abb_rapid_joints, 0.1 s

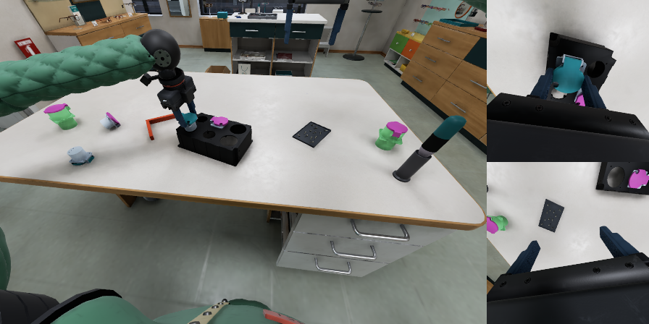R joints 109 35 -81 98 -72 107 -113, 739 -100 334, 0 0 -100, 0 100 0, 110. L joints 93 61 -82 126 90 -91 137, 645 258 120, 16 -4 -99, 94 -30 17, 51. Torso joints 449. Base. Camera 142 11 450, 69 8 -72, 12 -99 0
T_ROB_R: MoveAbsJ [108.9,35.1,-81.3,97.8,-71.7,106.6,-113.4], vmax, fine, tool0;
T_ROB_R: g_MoveTo 110.0;
T_ROB_L: MoveAbsJ [93.5,61.3,-82.5,126.0,89.8,-91.3,136.9], vmax, fine, tool0;
T_ROB_L: g_MoveTo 51.0;
Set_torso [449.1];
Set_base [0.0,0.0,0.0];

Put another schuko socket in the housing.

T_ROB_L: MoveAbsJ [93.2,61.5,-82.6,126.3,89.5,-91.1,136.9], vmax, fine, tool0;
T_ROB_L: g_MoveTo 41.2;
